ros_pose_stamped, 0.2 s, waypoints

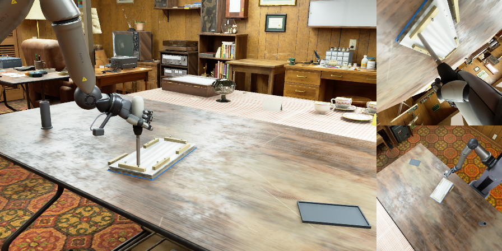R 437 -452 163, 46 -86 -21, 77 50 -39, 0, tips 31 55 85, 16 30 60, 5 28 61, -8 28 59. Base. Camera -295 -1114 438, 77 58 -27, 60 -80 1
pose: {position: {x: 0.4372, y: -0.4519, z: 0.1633}, orientation: {x: 0.259, y: 0.734, z: -0.425, w: 0.461}}
gripper: {position: 0.0000}
thumb: {thumb_x: 0.0311, thumb_y: 0.0548, thumb_z: 0.0855}
index: {index_x: 0.0165, index_y: 0.0298, index_z: 0.0596}
middle: {middle_x: 0.0046, middle_y: 0.0280, middle_z: 0.0613}
ring: {ring_x: -0.0078, ring_y: 0.0278, ring_z: 0.0595}
base: {forward: 0.0000, left: 0.0000, turn_left: 0.000}

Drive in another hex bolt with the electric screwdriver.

pose: {position: {x: 0.4372, y: -0.4519, z: 0.1593}, orientation: {x: 0.258, y: 0.732, z: -0.428, w: 0.463}}
thumb: {thumb_x: 0.0279, thumb_y: 0.0594, thumb_z: 0.0823}
index: {index_x: 0.0174, index_y: 0.0377, index_z: 0.0466}
middle: {middle_x: 0.0052, middle_y: 0.0360, middle_z: 0.0423}
ring: {ring_x: -0.0072, ring_y: 0.0347, ring_z: 0.0375}
base: {forward: 0.0000, left: -0.0001, turn_left: 0.000}
